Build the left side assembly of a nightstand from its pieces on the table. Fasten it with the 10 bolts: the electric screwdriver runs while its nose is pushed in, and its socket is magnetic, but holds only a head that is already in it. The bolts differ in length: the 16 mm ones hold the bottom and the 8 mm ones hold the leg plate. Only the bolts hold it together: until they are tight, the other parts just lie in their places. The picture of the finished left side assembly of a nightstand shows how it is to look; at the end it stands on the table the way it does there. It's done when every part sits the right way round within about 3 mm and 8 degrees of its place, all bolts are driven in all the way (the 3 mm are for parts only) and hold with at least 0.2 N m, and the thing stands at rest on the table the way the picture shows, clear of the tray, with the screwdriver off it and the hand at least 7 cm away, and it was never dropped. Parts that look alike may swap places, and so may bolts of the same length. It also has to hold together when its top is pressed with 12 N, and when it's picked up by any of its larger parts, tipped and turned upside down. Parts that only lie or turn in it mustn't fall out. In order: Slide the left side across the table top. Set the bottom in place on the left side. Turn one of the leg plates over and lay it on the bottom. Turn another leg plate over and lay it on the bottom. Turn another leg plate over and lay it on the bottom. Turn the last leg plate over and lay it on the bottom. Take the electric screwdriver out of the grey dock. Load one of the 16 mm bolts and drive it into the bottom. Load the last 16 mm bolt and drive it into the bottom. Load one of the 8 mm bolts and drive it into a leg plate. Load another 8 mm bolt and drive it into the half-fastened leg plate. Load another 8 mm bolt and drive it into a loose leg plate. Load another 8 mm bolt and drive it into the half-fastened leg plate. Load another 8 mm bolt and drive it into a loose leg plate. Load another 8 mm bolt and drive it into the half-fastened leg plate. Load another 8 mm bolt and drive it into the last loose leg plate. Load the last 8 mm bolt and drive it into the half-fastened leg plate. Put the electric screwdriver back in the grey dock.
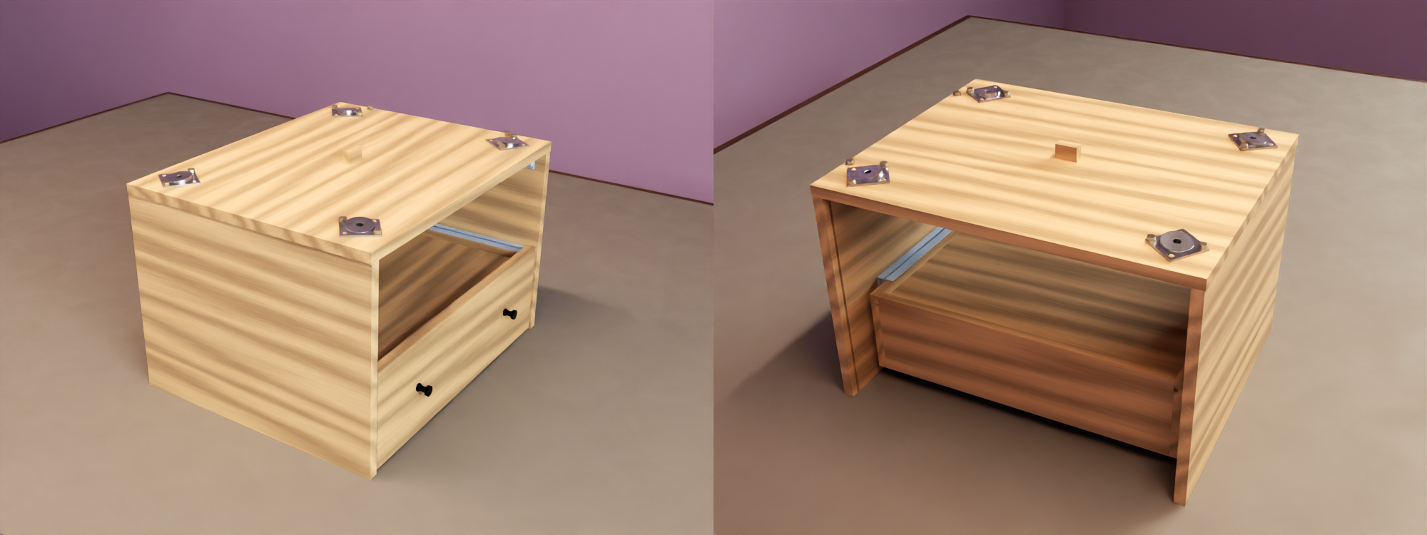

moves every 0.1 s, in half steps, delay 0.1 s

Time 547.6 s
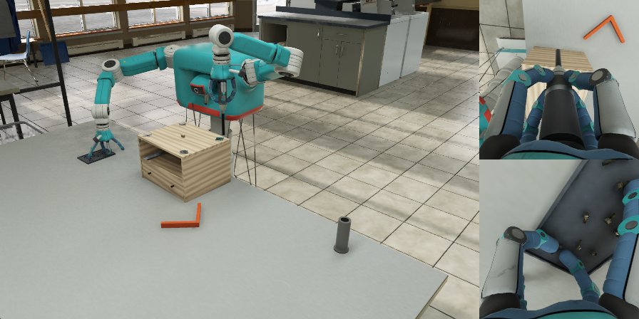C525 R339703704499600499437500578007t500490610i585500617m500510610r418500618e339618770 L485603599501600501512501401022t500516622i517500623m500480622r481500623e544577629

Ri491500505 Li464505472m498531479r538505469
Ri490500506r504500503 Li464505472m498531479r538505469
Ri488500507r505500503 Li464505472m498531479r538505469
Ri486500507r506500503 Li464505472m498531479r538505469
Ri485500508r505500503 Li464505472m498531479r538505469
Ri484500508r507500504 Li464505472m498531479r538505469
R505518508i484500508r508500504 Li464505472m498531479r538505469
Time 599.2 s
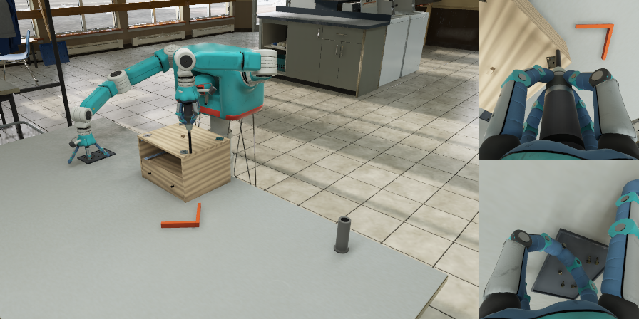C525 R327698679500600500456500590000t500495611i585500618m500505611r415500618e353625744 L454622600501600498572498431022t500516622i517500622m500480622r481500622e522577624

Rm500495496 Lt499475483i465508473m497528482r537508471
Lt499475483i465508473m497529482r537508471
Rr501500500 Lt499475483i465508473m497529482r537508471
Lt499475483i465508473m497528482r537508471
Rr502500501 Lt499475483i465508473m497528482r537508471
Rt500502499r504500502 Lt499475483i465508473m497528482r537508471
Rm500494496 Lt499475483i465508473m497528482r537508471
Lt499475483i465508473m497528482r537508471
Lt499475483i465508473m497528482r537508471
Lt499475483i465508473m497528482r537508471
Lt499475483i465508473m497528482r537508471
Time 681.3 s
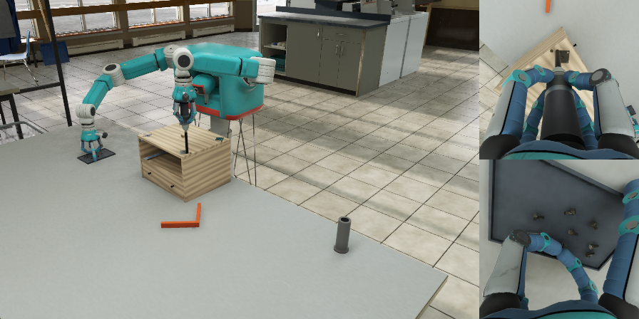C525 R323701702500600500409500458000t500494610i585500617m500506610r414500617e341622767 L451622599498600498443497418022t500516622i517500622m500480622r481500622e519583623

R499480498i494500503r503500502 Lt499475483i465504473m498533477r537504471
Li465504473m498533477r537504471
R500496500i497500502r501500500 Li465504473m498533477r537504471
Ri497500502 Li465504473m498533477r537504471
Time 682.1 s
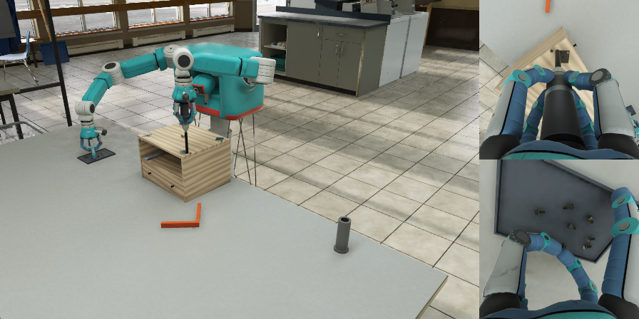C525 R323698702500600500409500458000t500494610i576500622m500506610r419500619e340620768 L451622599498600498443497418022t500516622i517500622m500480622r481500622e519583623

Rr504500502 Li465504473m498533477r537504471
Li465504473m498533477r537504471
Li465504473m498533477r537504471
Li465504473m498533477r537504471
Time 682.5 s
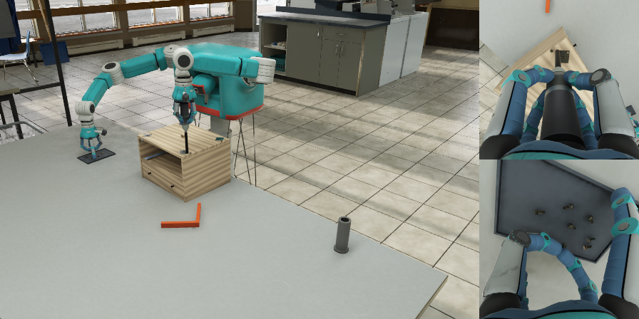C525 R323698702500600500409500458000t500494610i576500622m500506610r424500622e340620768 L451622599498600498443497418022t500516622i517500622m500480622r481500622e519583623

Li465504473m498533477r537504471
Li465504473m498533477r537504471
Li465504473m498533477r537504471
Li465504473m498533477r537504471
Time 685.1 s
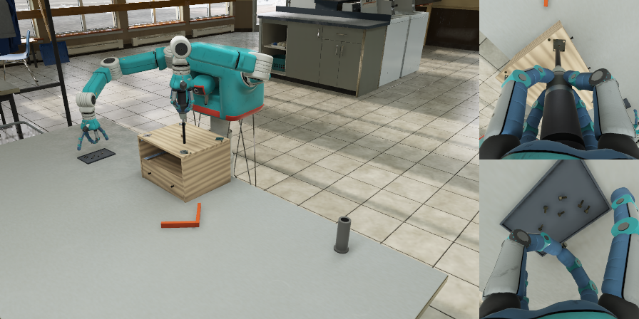C525 R326687701500600500427500568000t500494610i576500622m500506610r424500622e338615770 L448611603497600500444498417022t500516622i517500622m500480622r481500622e516579624

R516478502500598500500 L459464558502500503500i465504473m498533477r537504471e471472510
R517478501500598500500 L456470565502498503500i465504473m498533477r537504471e471468514
R519480500500598500500 L453478567502498503500i465504473m497533477r537504471
R519482500500598500500 L451484568504498502500i465504473m497533477r537504471
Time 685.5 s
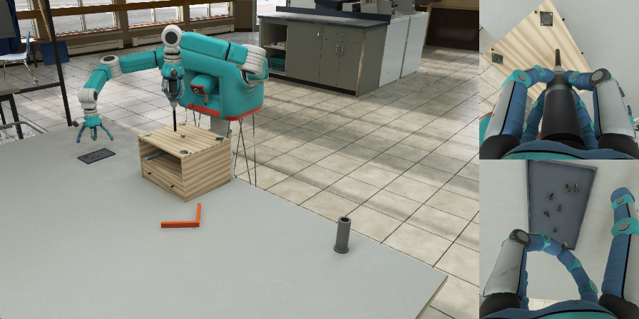C525 R329683701500600500481500598000t500494610i576500622m500506610r424500622e338613771 L439605614495600501444498417022t500516622i517500622m500480622r481500622e510574626

R519480500500596500500 L451488568i465504473m497533477r537504471
R521482499500596500500 L453492567502498503500i465504473m497533477r537504471
R519482500500598500500 L453494567i465504473m497533477r537504471
R522484500500598500500 L453496567502500503500t499475483i465504473m497533477r537504471
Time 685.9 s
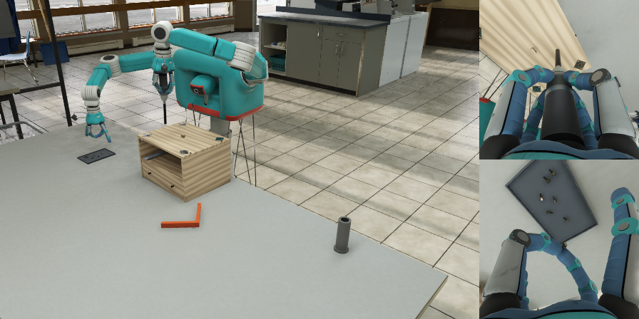C525 R333680700500600500552500586000t500494610i576500622m500506610r424500622e338612771 L428603628494600503446499416022t500516622i517500622m500480622r481500622e501572628

R522486500500598500500 L449498569502500503500t499475483i465504473m497533477r537504471
R523486499502596499500 L452502569504498502500t499475483i465504473m497533477r537504471
R523486499502598499500 L452506569t499475483i465504473m497533477r537504471
R525486498500598500500 L451508568502498503500t499475483i465504473m497533477r537504471
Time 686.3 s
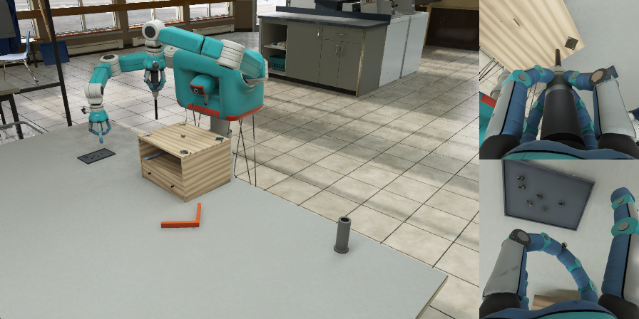C525 R338677700500600501598499521000t500494610i576500622m500506610r424500622e338611771 L416604645492600505447500415022t500516622i517500622m500480622r481500622e491571632

R523488499500598500500 L453510567502498503500t499475483i465504473m497533477r537504471
R523488499500596500500 L453514567502498503500t499475483i465504473m497533477r537504471
R525490498500596500500e501494494 L453518564t499475483i465504473m497533477r537504471
R527490497501590497500 L453522564502500503500t499475483i465504473m497533477r537504471
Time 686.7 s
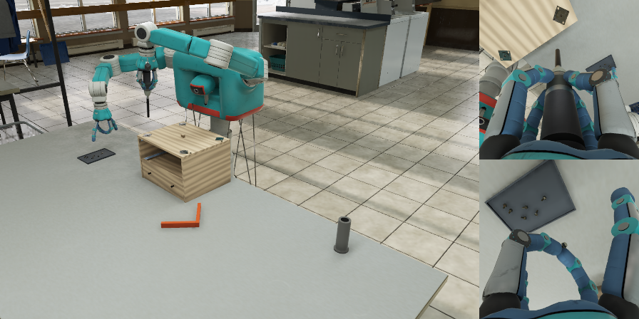C525 R343675699500600500587500450000t500494610i576500622m500506610r424500622e338611771 L405608659490599506448500415022t500516622i517500622m500480622r481500622e480571637

R529488497502578492500 L455528563502498503500t499475483i465504473m497533477r537504471
R531490496503562486500 L459536558502498503500t499475483i465504473m497533477r537504471
R531490496505544478500 L463542553502498503500t499475483i465504473m497533477r537504471
R531490496505530471500 L467546545t499475483i465504473m497533477r537504471
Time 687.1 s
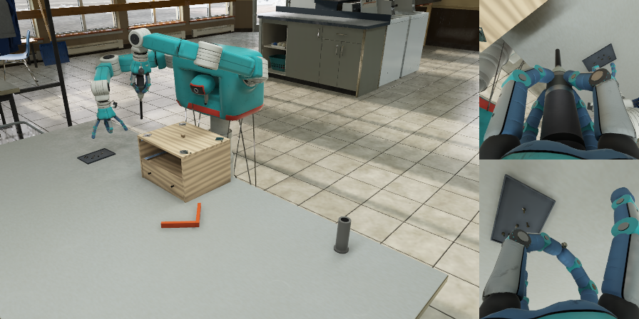C525 R349673698508600500549496413000t500494610i576500622m500506610r424500622e338611770 L395615672488599508448500414022t500516622i517500622m500480622r481500622e470574644

R528492496505522468500 L475548535503500501500t499475483i465504473m497533477r537504471
R526492495507520467500 L484544527t499475483i465504473m497533477r537504471
R526494495507518467500 L493532514501500502500t499475483i465504473m497533477r537504471
R524494496505518468500 L498518508t499475483i465504473m497533477r537504471
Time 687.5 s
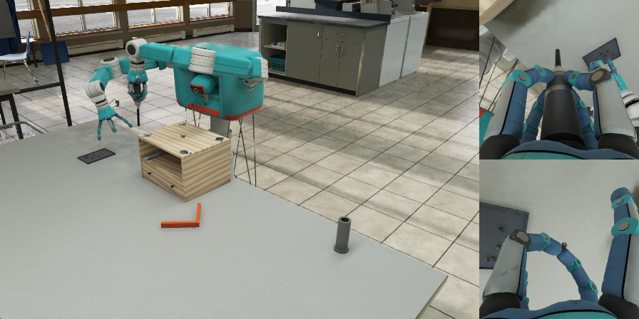C525 R355672697529596501533491406000t500494610i576500622m500506610r424500622e339614769 L390625678488599509449502414022t500516622i517500622m500480622r481500622e464579647

R522494497504518466500 Lt499475483i465504473m497533477r537504471
R522496497501518466500 Lt499475483i465504473m497533477r537504471
R524498496500518467500 Lt499475483i465504473m497533477r537504471
R524498496498518468500t500504498 Lt499475483i465504473m497533477r537504471
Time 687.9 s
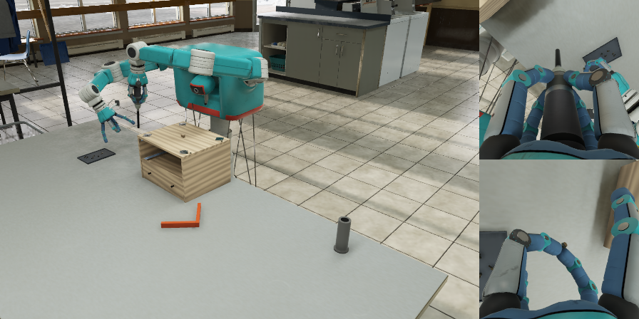C525 R361671696555584498515488402000t500494610i576500622m500506610r424500622e339619769 L390628679487599509449501414022t500516622i517500622m500480622r481500622e463580647

R523496495495518467500 Lt499475483i465504473m497533477r537504471
R521496496495520467500 L501496502t499475483i465504473m497533477r537504471
R522498497495520467500 Lt499475483i465504473m497533477r537504471
R522500497494518468500 Lt499475483i465504473m497533477r537504471
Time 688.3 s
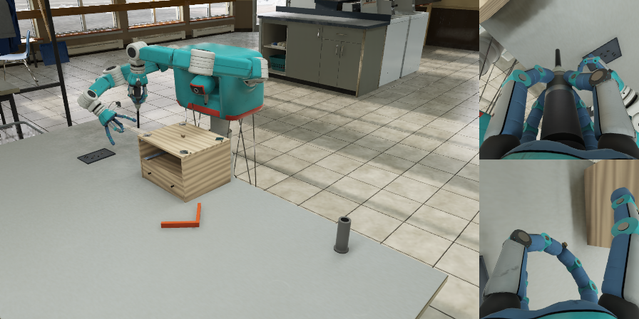C525 R366671694573567486497484401000t500495610i576500622m500506610r424500622e340625772 L390628679487599509449501414022t500516622i517500622m500480622r481500622e463580647

R523500495492518469500 Lt499475483i465504473m497533477r537504471
R523498495490520471500 Lt499475483i465504473m497533477r537504471
R524498496490522471500 Lt499475483i465504473m497533477r537504471
R522498497489522472500 Lt499475483i465504473m497533477r537504471
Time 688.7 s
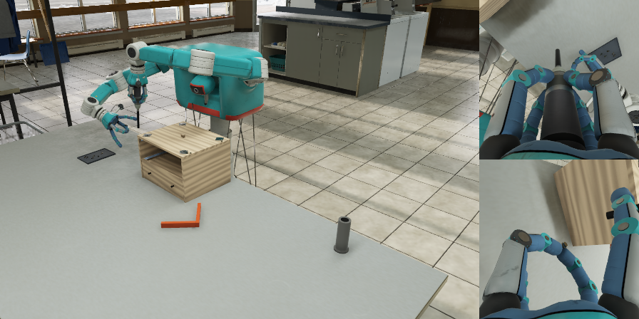C525 R371670692583548471478480404000t500495610i576500622m500506610r424500622e342633777 L390628679487599509449501414022t500516622i517500622m500480622r481500622e463580647

R519500497488524474500 Lt499475483i465504473m497533477r537504471
R520500494486526475500 Lt499475483i465504473m497533477r537504471
R523500492487528477500 Lt499475483i465504473m497533477r537504471
R528502489489526479500 Lt499475483i465504473m497533477r537504471
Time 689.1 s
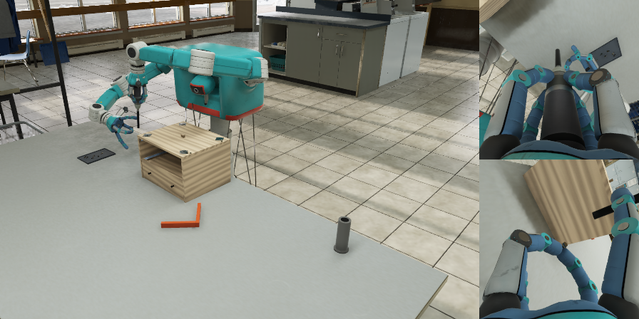C525 R376671691583528452457478412000t500495610i576500622m500506610r424500622e345641785 L390628679487599509449501414022t500516622i517500622m500480622r481500622e463580647

R532502484488524482500e521536525 Lt499475483i465504473m497533477r537504471
R536502481490520485500e514524515 Lt499475483i465504473m497533477r537504471
R536502479493514490500e506510501 Lt499475483i465504473m497533477r537504471
R532500479497508495500 Lt499475483i465504473m497533477r537504471
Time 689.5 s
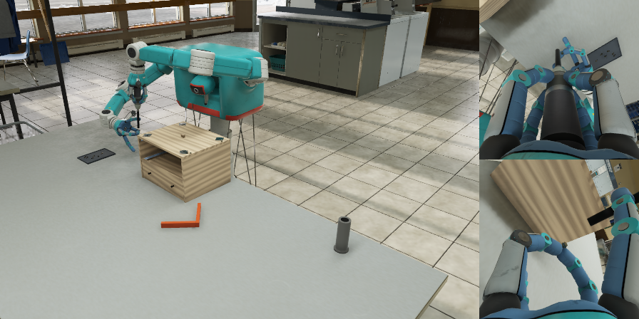C525 R382671686577514437441479422000t500495610i576500622m500506610r424500622e349649790 L390628679487599509449501414022t500516622i517500622m500480622r481500622e463581647

R523500485497504499500 Lt499475483i465504473m497533477r537504471
R514498493 Lt499475483i465504473m497533477r537504471
R506498498500500500500 Lt499475483i465504473m497533477r537504471
Lt499475483i465504473m497533477r537504471
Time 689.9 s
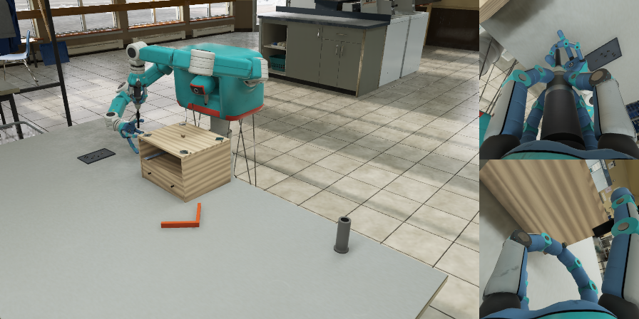C525 R386672683575512435438478425000t500495610i576500622m500506610r424500622e349650789 L390628679487599509449501414022t500516622i517500622m500480622r481500622e463581647

Lt499475483i465504473m497533477r537504471
Lt499475483i465504473m497533477r537504471
Lt499475483i465504473m497533477r537504471
Lt499475483i465504473m497533477r537504471
Lt499475483i465504473m497533477r537504471
Lt499475483i465504473m497533477r537504471
Lt499475483i465504473m497533477r537504471
Lt499475483i465504473m497533477r537504471
Lt499475483i465504473m497533477r537504471
Lt499475483i465504473m497533477r537504471
Lt499475483i465504473m497533477r537504471
Lt499475483i465504473m497533477r537504471
Lt499475483i465504473m497533477r537504471
Lt499475483i465504473m497533477r537504471
Lt499475483i465504473m497533477r537504471
Lt499475483i465504473m497533477r537504471
Lt499475483i465504473m497533477r537504471
Lt499475483i465504473m497533477r537504471
Lt499475483i465504473m497533477r537504471
Lt499475483i465504473m497533477r537504471
Lt499475483i465504473m497533477r537504471
Lt499475483i465504473m497533477r537504471
Lt499475483i465504473m497533477r537504471
Lt499475483i465504473m497533477r537504471
Lt499475483i465504473m497533477r537504471
Lt499475483i465504473m497533477r537504471
Lt499475483i465504473m497533477r537504471
Lt499475483i465504473m497533477r537504471
Lt499475483i465504473m497533477r537504471
Lt499475483i465504473m497533477r537504471
Lt499475483i465504473m497533477r537504471
Lt499475483i465504473m497533477r537504471
Lt499475483i465504473m497533477r537504471
Lt499475483i465504473m497533477r537504471
Lt499475483i465504473m497533477r537504471
Lt499475483i465504473m497533477r537504471
Lt499475483i465504473m497533477r537504471
Lt499475483i465504473m497533477r537504471
Lt499475483i465504473m497533477r537504471
R501490502e493490500 Lt499475483i465504473m497533477r537504471
R501482502 Lt499475483i465504473m497533477r537504471
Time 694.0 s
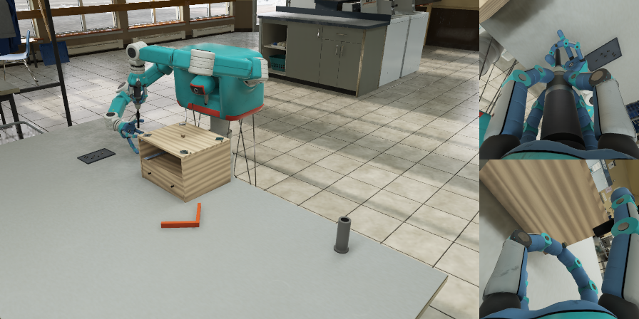C525 R386672683575512435438478424000t500495610i576500622m500506610r424500622e349650789 L390628679487599509449501414022t500516622i517500622m500480622r481500622e463581647

R500472500e484474498 Lt499475483i465505473m497533477r537504471
R500466500e480464499 Lt499475483i465505473m497533477r537504471
R501470502 Lt499475483i465505473m497533477r537504471
R503480501e489480498 Lt499475483i465505473m497533477r537504471
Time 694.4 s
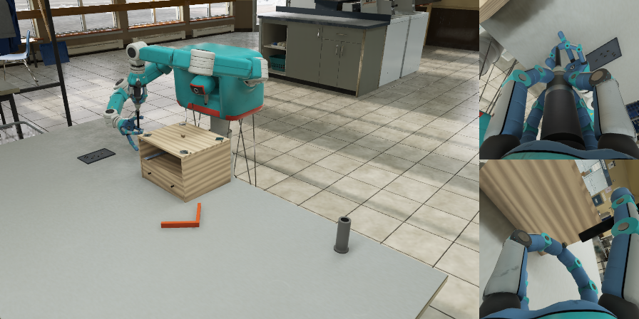C525 R386667683575512435438478424000t500495610i576500622m500506610r424500622e346644788 L390628679487599509449501414022t500516622i517500622m500480622r481500622e463580647

R503486501 Lt499475483i465505473m497533477r537504471
Lt499475483i465505473m497533477r537504471
Lt499475483i465505473m497533477r537504471
Lt499475483i465505473m497533477r537504471
